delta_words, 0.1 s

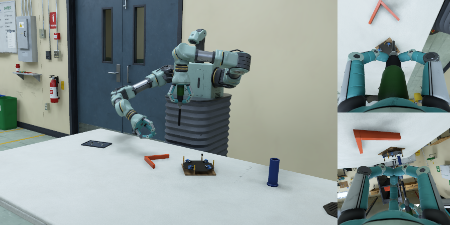R -66 424 1626, 72 50 -48, 69 -60 40, 0, tips 0 -8 133, 7 4 133, -7 4 133. L 62 240 1552, -1 100 0, -2 0 100, 24, tips 0 19 132, 17 -10 131, -17 -10 132. Base. Camera 538, 1 18 98, 100 -3 0

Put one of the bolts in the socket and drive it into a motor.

R right 58 up 11 near 28 tipaway 9 cw 9 tipright 20 open 1t500503497i495497497m505497497 L up 1 close 15t500485490i479513481m521513483 B500500500
